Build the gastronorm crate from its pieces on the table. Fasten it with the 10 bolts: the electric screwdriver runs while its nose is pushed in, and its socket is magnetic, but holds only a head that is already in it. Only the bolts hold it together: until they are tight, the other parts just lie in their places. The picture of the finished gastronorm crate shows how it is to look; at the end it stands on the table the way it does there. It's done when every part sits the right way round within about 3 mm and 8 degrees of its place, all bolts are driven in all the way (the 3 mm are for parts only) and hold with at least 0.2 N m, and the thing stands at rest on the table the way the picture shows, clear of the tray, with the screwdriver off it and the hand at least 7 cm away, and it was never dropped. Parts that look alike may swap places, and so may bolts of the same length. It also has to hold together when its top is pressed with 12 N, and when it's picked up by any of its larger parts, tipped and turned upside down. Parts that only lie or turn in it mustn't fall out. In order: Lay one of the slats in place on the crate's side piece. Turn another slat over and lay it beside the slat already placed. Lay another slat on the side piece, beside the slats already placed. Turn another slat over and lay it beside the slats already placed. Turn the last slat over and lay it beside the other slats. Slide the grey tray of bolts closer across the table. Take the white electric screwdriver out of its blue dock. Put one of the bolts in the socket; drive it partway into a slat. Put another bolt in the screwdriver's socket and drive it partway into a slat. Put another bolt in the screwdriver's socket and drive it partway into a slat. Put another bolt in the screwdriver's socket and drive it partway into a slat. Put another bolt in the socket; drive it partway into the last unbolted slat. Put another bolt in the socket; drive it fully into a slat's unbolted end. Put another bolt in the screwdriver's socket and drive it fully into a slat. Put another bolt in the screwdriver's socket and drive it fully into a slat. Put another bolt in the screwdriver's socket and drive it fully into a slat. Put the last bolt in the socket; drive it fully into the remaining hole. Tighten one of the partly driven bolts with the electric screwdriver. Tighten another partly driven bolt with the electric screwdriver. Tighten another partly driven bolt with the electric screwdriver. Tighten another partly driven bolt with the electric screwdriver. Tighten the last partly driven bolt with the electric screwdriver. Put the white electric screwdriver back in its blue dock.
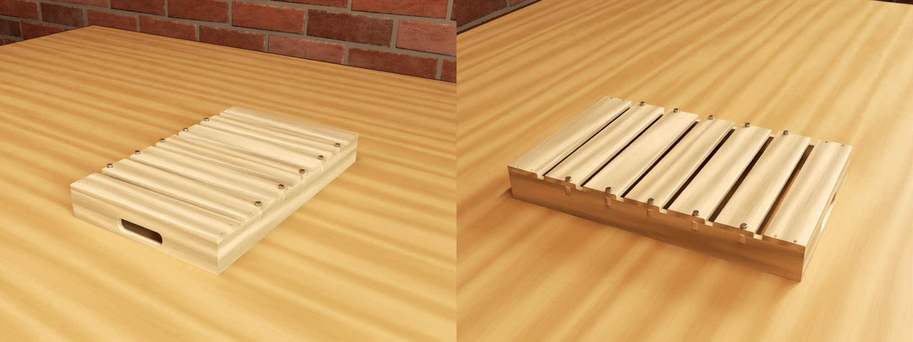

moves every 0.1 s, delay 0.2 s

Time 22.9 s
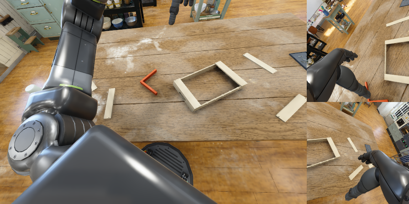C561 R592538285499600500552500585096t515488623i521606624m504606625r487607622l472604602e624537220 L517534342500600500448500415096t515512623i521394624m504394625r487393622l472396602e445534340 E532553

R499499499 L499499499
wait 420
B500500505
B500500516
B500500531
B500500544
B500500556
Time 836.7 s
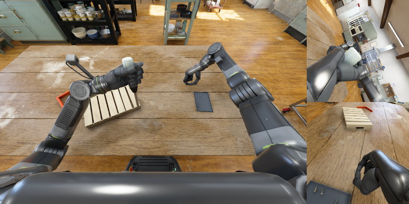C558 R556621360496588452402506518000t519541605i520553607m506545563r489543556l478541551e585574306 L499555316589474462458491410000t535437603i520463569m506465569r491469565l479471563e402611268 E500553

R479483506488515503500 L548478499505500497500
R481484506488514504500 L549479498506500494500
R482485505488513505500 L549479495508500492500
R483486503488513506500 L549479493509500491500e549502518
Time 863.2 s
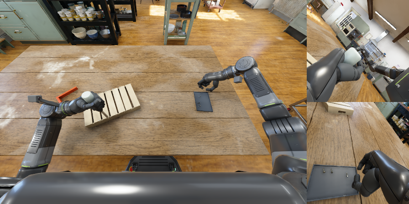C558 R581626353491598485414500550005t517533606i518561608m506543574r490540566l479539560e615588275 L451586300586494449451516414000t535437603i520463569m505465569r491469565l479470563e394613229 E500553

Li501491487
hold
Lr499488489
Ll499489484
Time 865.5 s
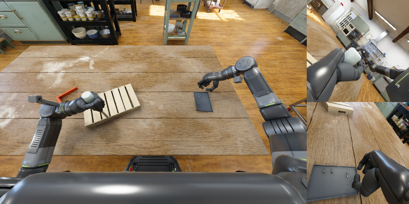C558 R581625353491598485414500550005t517533606i518561608m506543574r490540566l479539560e615588275 L451586300586494449451516414000t535437603i520463569m506465569r491469564l478470563e394613229 E500553

L500501499
hold
L500501500
hold
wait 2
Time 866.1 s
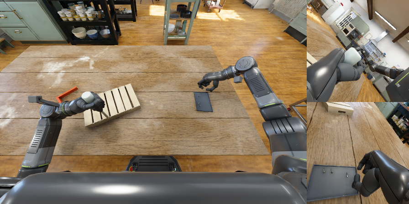C558 R581625353491598485414500550005t517533606i518561608m506543574r490540566l479539560e615588275 L451586300586494449451516414000t535437603i520463569m506465569r491469564l478470563e394613228 E500553

L500502500r498487490
hold
L499502500
hold
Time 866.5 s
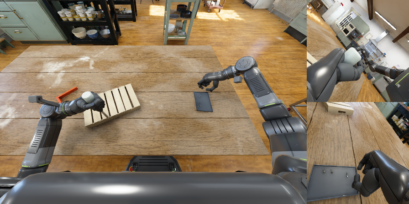C558 R581625353491598485414500550005t517533606i518561608m506543574r490540566l479539560e615588275 L451586300586494449451516414000t535437603i520463569m506465569r491469565l478470563e394613228 E500553

hold
L500501500m499488491
hold
hold
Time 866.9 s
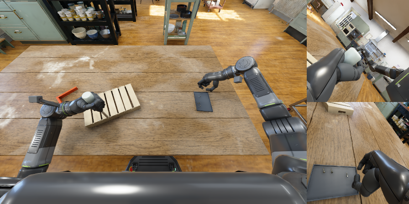C558 R581625353491598485414500550005t517533606i518561608m506543574r490540566l479539560e615588275 L451587300586494449451516414000t535437603i520463569m506465569r491469565l478470563e394613228 E500553

L500502500
hold
hold
Lr499488489
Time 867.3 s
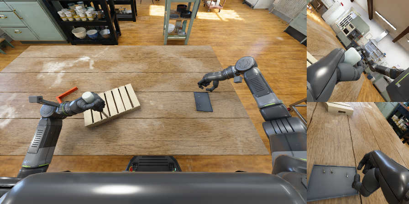C558 R581625353491598485414500550005t517533606i518561608m506543574r490540566l479539560e615588275 L451587300586494449451516414000t535437603i520463569m505465569r491469565l478470563e394613228 E500553

Lm500489490
hold
Ll500489484
hold
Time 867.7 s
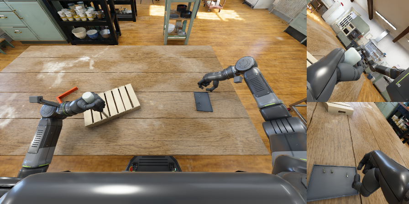C558 R581625353491598485414500550005t517533606i518561608m506543574r490540566l479539560e615588275 L451587300586494449451516414000t535437603i520463569m505465569r491469565l478470563e394613228 E500553

hold
hold
hold
L500501500
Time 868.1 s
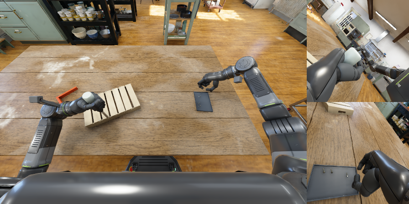C558 R581625353491598485414500550005t517533606i518561608m506543574r490540566l479539560e615588275 L451587300586494450451516414000t535437603i520463569m505465569r491469565l479470563e394613228 E500553

hold
hold
hold
hold
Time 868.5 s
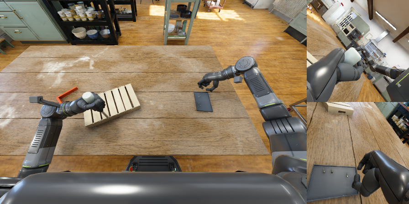C558 R581625353491598485414500550005t517533606i518561608m506543574r490540566l479539560e615588275 L451587300586494450451516414000t535437603i520463569m505465569r491469565l479470563e394613228 E500553

hold
hold
hold
hold
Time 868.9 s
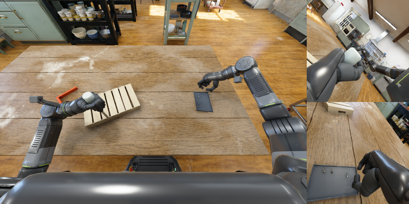C558 R581625353491598485414500550005t517533606i518561608m506543574r490540566l479539560e615588275 L451587300586494450451515414000t535437603i520463569m505465569r491469565l478470563e394613228 E500553

hold
hold
hold
Ll499489484
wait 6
L500501499
L500501498500500499500
L500500496502500500500
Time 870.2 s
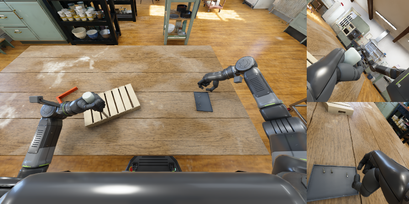C558 R581625353491598485414500550005t517533606i518561608m506543574r490540566l479539560e615588275 L451587300586494450451515414000t535437603i520463569m505465569r491469565l478470563e394613228 E500553

L501501492504500501500
L503502488507500502500
L505505484511500503500i501491486r498488490
L507508479514500505500
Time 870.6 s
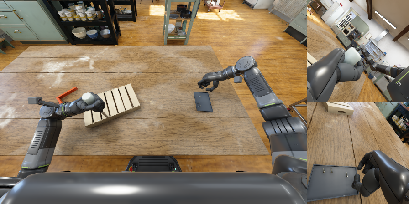C558 R581626353491598485414500550005t517533606i518561608m506543574r490540566l479539560e615588275 L452587298586498449451519415000t535437603i520463569m505465569r491469565l478470563e395613226 E500553

L508510476516501506500l499489483
L509513476517501506500
L508513477517500506500
L506511480515500505500
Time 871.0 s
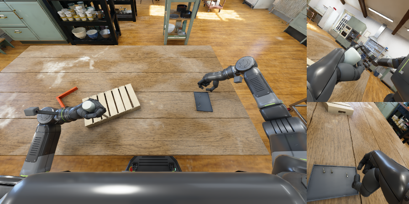C558 R581625353491598485414500550005t517533606i518561608m506543574r490540566l479539560e615588275 L455591289585514450448532421000t535437603i520463569m505465569r491469565l478470563e398615219 E500553

L505506485511500504500
L504499489507501503500
L502494493
R500500500 L501492496
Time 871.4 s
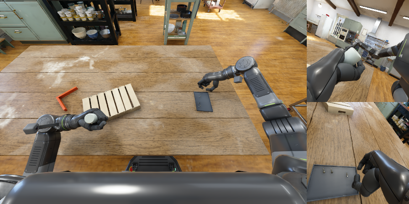C558 R581625353491598485414500550005t517533606i518561608m506543574r490540566l479539560e615588275 L458596282584529455446543427000t535437603i520463569m505465569r491469565l478471563e401615213 E500553

L500494498501500500500l500489484
hold
Lm500488491
hold
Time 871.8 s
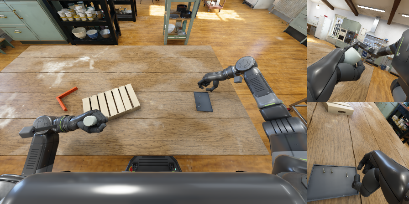C558 R581626353491598485414500550005t517533606i518561608m506543574r490540566l478539560e615588275 L458594280584530455446544429000t535437603i520463569m505465569r491469565l478470563e401615213 E500553

hold
hold
hold
Li500491487
hold
Lr499488489
hold
Li501491487
hold
hold
hold
hold
hold
hold
Lm499489490
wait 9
Lm500489490
Lr499487490
hold
hold
hold
hold
hold
hold
Lm500488491r498488490
hold
hold
hold
hold
Li501491487
hold
hold
hold
hold
Lr499488489
hold
hold
Lm499489490
hold
hold
hold
hold
hold
Rt500501499i499498503
Rt501505494i498497511 Lr498488490
Rt502509485i499489515
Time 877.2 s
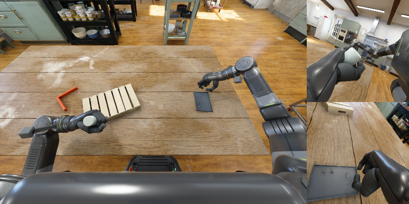C558 R581626353491598485414500550004t517533606i518561609m506543574r490540566l479539560e615588275 L458594280584530455446544429000t535437603i520463569m505465569r491469564l479470563e401615213 E500553

Rt503510479i500488512
Rt502507484l499500500
Rt501503490
Rt501501494 Lm500489490
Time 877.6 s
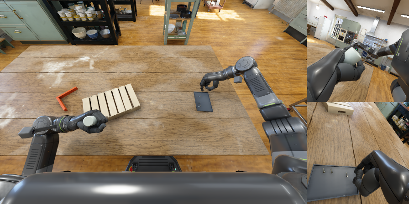C558 R581626353491598485414500550000t520543587i517551625m506543574r490540566l478539560e615588275 L458594280584530455446544429000t535437603i520463569m505465569r491469565l479470563e401615213 E500553

hold
hold
hold
hold
hold
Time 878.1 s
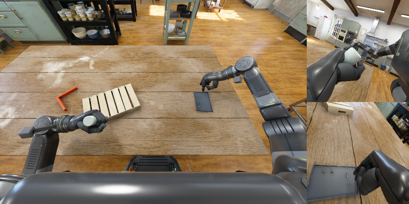C558 R581626353491598485414500550000t521544581i517548625m506543574r490540566l478539560e615588275 L458594280584530455446544429000t535437603i520463569m506465569r491469565l479470563e401615213 E500553

hold
hold
hold
Lm500488491
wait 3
R499500500501500499500
R498503500504500498500
R496507498507500496500 Ll499489485
R495510497510500494500 Lr499488489
R495511497510500494500e508502484
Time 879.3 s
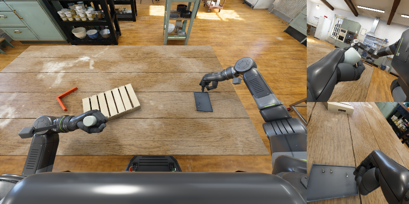C558 R580627353494599490414500550000t521544581i517548625m506543574r490540566l478539560e616589273 L458594280584530455446544429000t535437603i520463569m506465569r491469565l478470563e401615213 E500553

R496510498507500497500
R499506498
R499503499
R500500500
